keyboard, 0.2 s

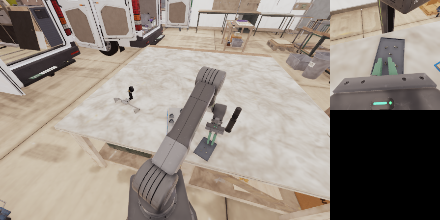R 290 705 448, -31 67 -68, -91 0 42, 16. Base. Camera 736, 0 68 73, 100 0 0

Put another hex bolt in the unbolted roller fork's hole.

> f7 w1 q1 x3
